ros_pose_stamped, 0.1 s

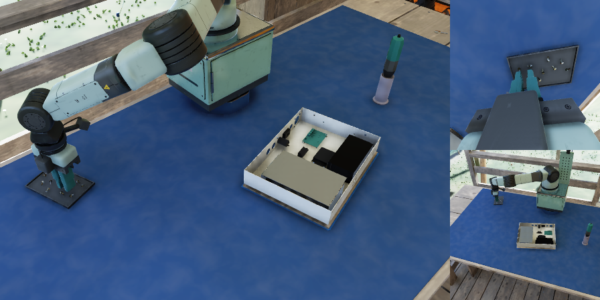R 61 -556 40, 0 0 -100, -94 -34 0, 12. Camera 876 -760 830, -55 49 -68, 67 74 0
pose: {position: {x: 0.0613, y: -0.5563, z: 0.0399}, orientation: {x: 0.819, y: -0.574, z: 0.000, w: 0.001}}
gripper: {position: 0.0123}

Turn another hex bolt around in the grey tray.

pose: {position: {x: 0.0733, y: -0.5540, z: 0.0353}, orientation: {x: 0.819, y: -0.574, z: -0.001, w: 0.001}}
